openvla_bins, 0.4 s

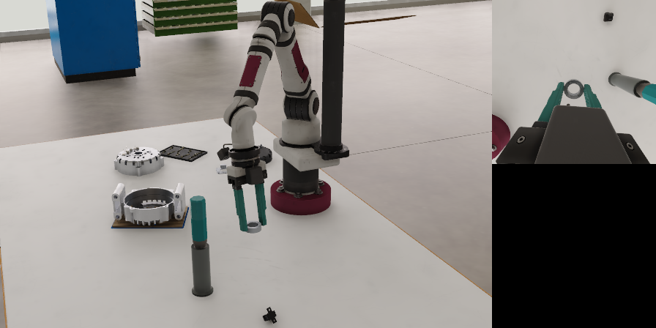R 16 132 1524, 12 97 23, -85 22 -49, 39. Camera 1561, -2 -93 -36

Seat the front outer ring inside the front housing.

69 92 162 127 127 126 94
